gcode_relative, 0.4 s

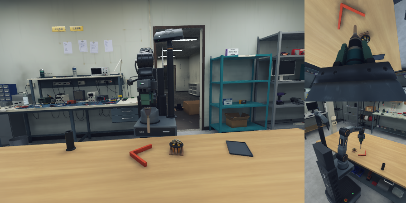R 467 45 263, 0 0 -100, -96 27 0, 36. Base. Camera 1158 143 369, -98 -11 -15, -10 99 -4

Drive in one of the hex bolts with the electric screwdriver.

G91 G1 X6.9 Y83.9 Z-11.3 A-0.1 B0.0 C2.3 S0.0
